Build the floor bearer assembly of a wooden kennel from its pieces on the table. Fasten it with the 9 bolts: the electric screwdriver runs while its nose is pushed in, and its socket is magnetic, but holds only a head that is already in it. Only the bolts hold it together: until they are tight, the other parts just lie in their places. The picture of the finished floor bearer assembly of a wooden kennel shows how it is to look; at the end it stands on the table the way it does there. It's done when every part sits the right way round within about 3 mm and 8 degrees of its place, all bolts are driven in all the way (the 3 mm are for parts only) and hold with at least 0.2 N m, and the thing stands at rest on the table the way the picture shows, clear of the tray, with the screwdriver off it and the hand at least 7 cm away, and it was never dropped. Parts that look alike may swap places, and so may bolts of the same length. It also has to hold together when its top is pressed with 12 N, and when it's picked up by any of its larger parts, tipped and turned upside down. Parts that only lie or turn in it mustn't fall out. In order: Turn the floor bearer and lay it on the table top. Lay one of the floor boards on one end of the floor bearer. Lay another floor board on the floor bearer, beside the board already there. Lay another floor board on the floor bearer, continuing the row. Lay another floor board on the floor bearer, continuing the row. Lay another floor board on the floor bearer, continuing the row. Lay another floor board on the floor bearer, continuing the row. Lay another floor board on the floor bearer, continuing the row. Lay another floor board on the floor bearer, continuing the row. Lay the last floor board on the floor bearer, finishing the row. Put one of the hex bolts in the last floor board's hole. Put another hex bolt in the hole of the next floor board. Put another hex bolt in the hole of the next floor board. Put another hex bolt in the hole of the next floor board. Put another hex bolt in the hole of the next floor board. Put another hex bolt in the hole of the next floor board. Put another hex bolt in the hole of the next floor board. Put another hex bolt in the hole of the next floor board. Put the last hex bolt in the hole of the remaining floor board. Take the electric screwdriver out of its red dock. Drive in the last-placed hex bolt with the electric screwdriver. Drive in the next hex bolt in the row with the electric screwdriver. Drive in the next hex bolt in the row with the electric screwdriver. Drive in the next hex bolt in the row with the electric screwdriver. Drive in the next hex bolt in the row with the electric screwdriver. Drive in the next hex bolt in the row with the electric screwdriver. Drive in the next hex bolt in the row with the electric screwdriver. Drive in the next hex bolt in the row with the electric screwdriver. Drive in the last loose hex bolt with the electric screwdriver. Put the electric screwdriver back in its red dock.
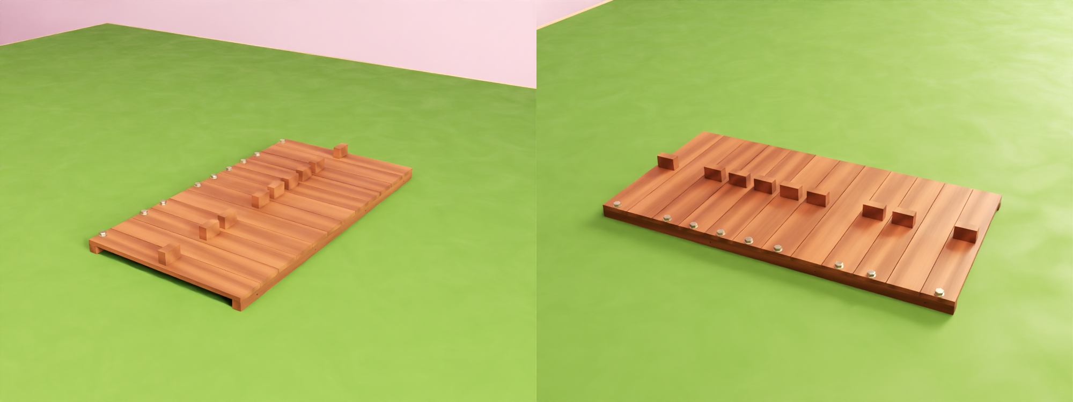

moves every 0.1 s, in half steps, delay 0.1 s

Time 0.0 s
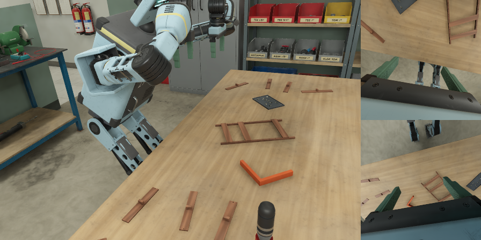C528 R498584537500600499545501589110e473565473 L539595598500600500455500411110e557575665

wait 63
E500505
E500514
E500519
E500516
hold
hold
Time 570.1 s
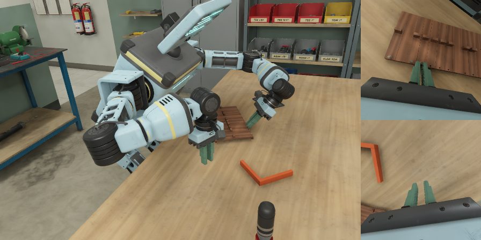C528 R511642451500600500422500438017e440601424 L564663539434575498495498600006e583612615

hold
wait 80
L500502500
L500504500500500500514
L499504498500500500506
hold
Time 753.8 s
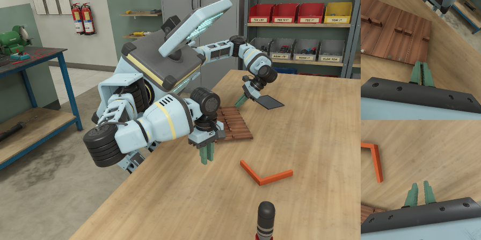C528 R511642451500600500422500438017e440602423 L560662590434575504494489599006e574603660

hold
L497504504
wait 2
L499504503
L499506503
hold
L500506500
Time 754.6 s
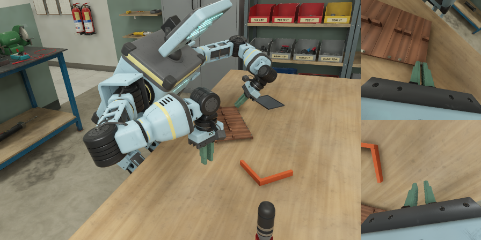C528 R511642451500600500422500438017e440602423 L560662591434575504494489599006e573604660

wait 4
L501506502
hold
L504504503
L502504504
hold
L496500502
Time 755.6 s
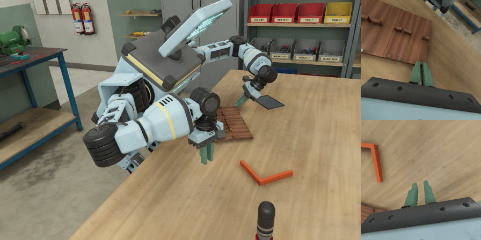C528 R511642451500600500422500438017e440602423 L560663591434575504494489599006e573604660

hold
L497500499
L498500496
L500500496
hold
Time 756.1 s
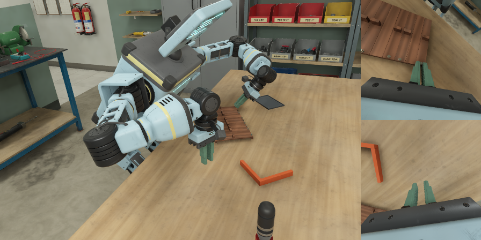C528 R511642451500600500422500438017e440602423 L560663591434575505494489599006e573604660

L502500499
L503500501
hold
hold
L500502500
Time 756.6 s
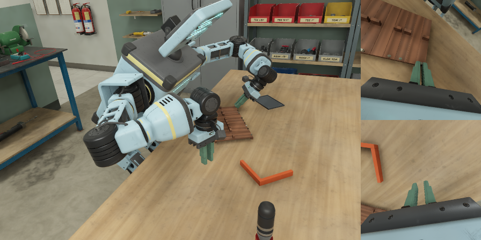C528 R511642451500600500422500438017e440602423 L560663591434575504494489599006e574604660

hold
hold
hold
hold
hold
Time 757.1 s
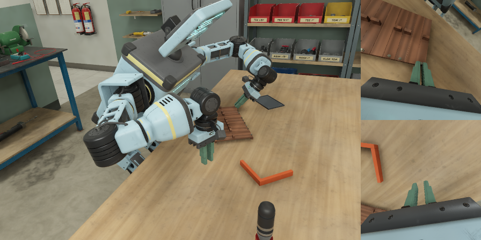C528 R511642451500600500422500438017e440602423 L560663591434575504494489599006e574604660

hold
hold
hold
hold
hold
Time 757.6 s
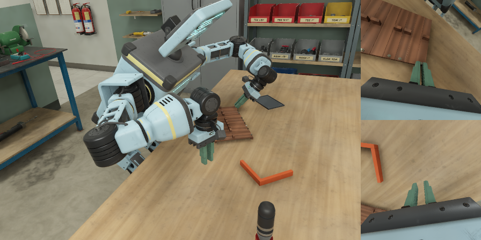C528 R511642451500600500422500438017e440602423 L560663591434575505494489599006e574604660

hold
hold
hold
hold
hold
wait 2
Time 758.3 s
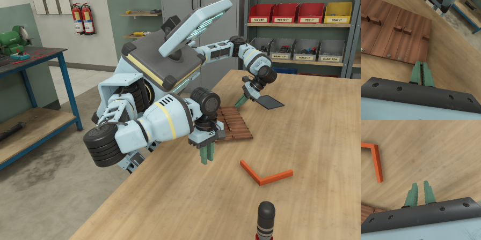C528 R511642451500600500422500438017e440602423 L560663591434575505494489599006e574604660

hold
hold
hold
hold
hold
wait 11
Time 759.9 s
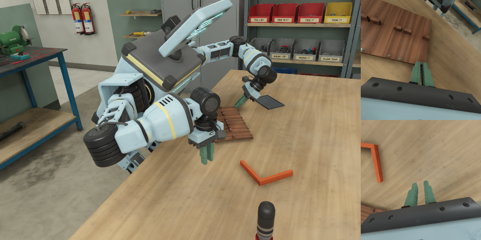C528 R511642451500600500422500438017e440602423 L560663591434575504494489599006e574604660

hold
hold
hold
hold
hold
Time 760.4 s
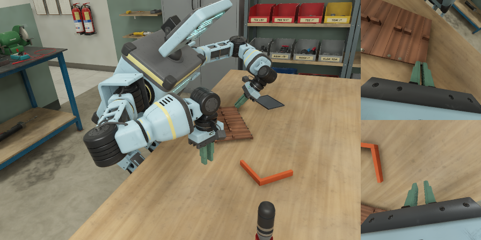C528 R511642451500600500422500438017e440602423 L560663591434575504494489599006e574604660

hold
hold
hold
hold
hold
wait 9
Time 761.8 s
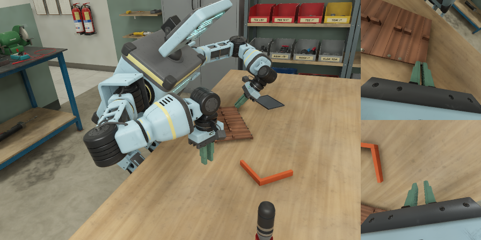C528 R511642451500600500422500438017e440602423 L560663591434575504494489599006e574604660

hold
hold
hold
hold
hold
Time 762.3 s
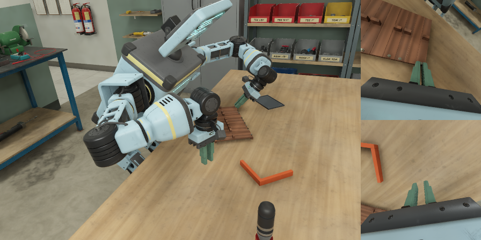C528 R511642451500600500422500438017e440602423 L560663591434575504494489599006e574604660

hold
hold
hold
hold
hold
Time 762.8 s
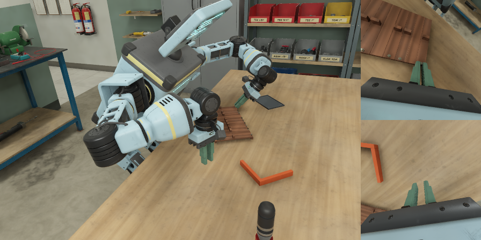C528 R511642451500600500422500438017e440602423 L560663591434575504494489599006e574604660

hold
hold
hold
hold
hold
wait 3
